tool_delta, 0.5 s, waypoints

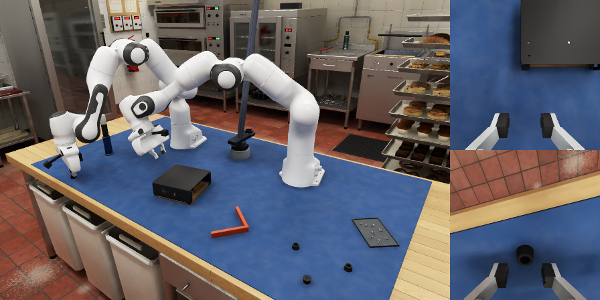R -732 684 1345, 0 100 1, -61 -1 79, 38. L -315 604 1346, 50 83 -24, -42 0 -91, 36. Camera 717, -1 40 91, 100 3 0

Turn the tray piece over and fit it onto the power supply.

R500500500 L507500518500500500503
